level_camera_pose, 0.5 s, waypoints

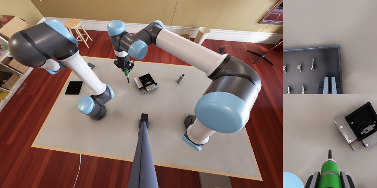R -109 529 436, 0 100 2, 99 0 -12, 31. L -639 810 659, 0 100 1, -58 1 -82, 2. Camera 842, 0 91 42, 100 0 0
R473632359500600502599500488031 L340703415500600501442501418002

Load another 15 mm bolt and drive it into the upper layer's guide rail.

R473637359501600502599500488000 L347692412507600498454501411001
